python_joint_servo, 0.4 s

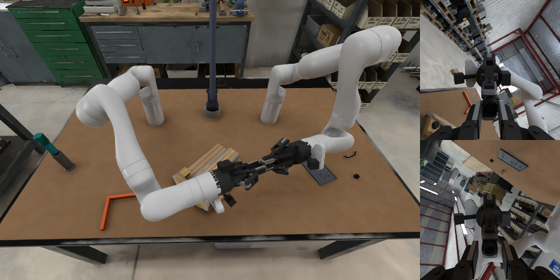R joints 1 71 -37 56 -53 78 -35, 565 115 268, -40 92 -7, -80 -38 -47, 31. L joints -10 51 10 119 -98 100 -74, 545 161 266, 38 -92 7, -46 -13 88, 21. Camera 879 -33 772, -65 1 -76, 2 100 0
right.servo_j([0.012, 1.237, -0.639, 0.984, -0.917, 1.367, -0.613])
right.gripper.move(0.031)
left.servo_j([-0.181, 0.884, 0.176, 2.073, -1.714, 1.752, -1.289])
left.gripper.move(0.021)

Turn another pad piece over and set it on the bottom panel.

right.servo_j([0.012, 1.236, -0.639, 0.983, -0.919, 1.368, -0.617])
right.gripper.move(0.018)
left.gripper.move(0.017)
